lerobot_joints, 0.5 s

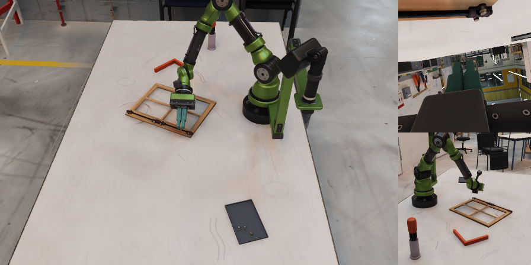R joints 34 39 37 127 52 52 17, 332 183 79, 4 88 -47, -100 4 0, 6. Camera 219 1229 1043, 3 -72 -69, -100 -4 -1
{"j1.pos": 34.1, "j2.pos": 38.8, "j3.pos": 36.7, "j4.pos": 127.0, "j5.pos": 51.9, "j6.pos": 52.0, "j7.pos": 17.0, "grip.pos": 6}

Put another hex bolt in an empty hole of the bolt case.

{"j1.pos": 48.9, "j2.pos": 50.2, "j3.pos": 36.2, "j4.pos": 130.2, "j5.pos": 70.5, "j6.pos": 52.6, "j7.pos": -5.7, "grip.pos": 0}
